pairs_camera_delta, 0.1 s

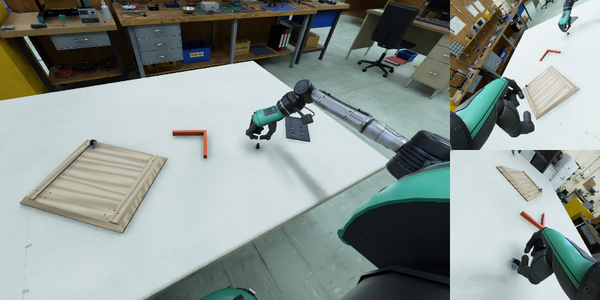R 119 -37 694, -11 67 73, -99 -5 -10, 0, tips 18 37 103, 19 57 104, 6 44 72, -10 40 64, -21 40 57. L -438 -7 229, -6 68 73, -31 68 -66, 17, tips 17 -24 106, 17 -70 108, 7 -44 74, -10 -40 66, -22 -40 59. Base. Head -27 40. Camera 524, 6 -68 -73

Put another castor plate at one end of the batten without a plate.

R: position x=+7 y=+4 z=+12 rotation rx=-0.5 ry=+4.5 rz=+5.5 grip=+11 thumb thumb_x=-1 thumb_y=-8 thumb_z=+2 index index_x=-2 index_y=+9 index_z=+4 middle middle_x=+0 middle_y=+0 middle_z=+2 ring ring_x=+0 ring_y=+0 ring_z=+1 little little_x=+0 little_y=+0 little_z=+1 | L: position x=+0 y=+0 z=+0 grip=-1 thumb thumb_x=+0 thumb_y=+0 thumb_z=+0 index index_x=-1 index_y=+0 index_z=+0 middle middle_x=+0 middle_y=+0 middle_z=-1 ring ring_x=+0 ring_y=+0 ring_z=+0 little little_x=+0 little_y=+0 little_z=+0 | base forward=+0 left=+0 turn_left=+0.0 | head pan=+0.1 tilt=+0.0
